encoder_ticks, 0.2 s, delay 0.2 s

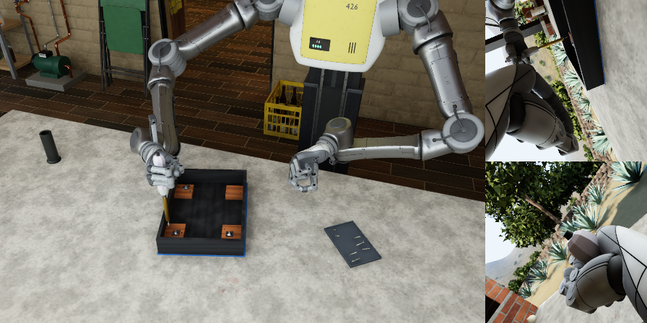R joints 39 57 -63 78 37 34 120, 736 -260 236, 12 99 4, 99 -12 3, 0, tips 23 66 114, 22 45 69, 5 44 69, -11 40 64. L joints 41 35 -88 110 -41 -64 22, 576 17 126, 92 24 -30, -26 97 -2, 0, tips 19 -47 121, 20 -54 122, 7 -49 68, -11 -46 60. Torso joints 755. Base. Camera 1455 127 863, -77 -25 -59, -32 95 0
2490,2697,1326,2933,2468,2432,3416,0,23,66,114,22,45,69,5,44,69,-11,40,64,2515,2449,1044,3297,1582,1320,2298,0,19,-47,121,20,-54,122,7,-49,68,-11,-46,60,755,0,0,2048

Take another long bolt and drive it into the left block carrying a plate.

2498,2693,1316,2917,2465,2440,3421,0,24,69,112,23,51,62,5,48,65,-11,47,58,2515,2449,1044,3298,1582,1319,2298,1,22,-72,107,25,-32,106,7,-49,68,-11,-46,60,756,0,0,2048
